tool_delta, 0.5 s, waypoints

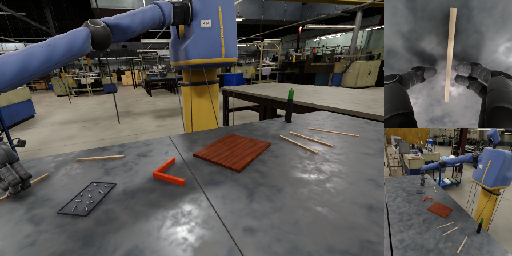R -627 359 515, 0 100 1, 95 0 -31, 38, tips 0 -35 161, 15 25 160, -15 25 160. Base. Camera 374, -2 31 95, 100 6 0

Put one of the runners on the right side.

R499500502500500500486t500511497i500496499m500496499
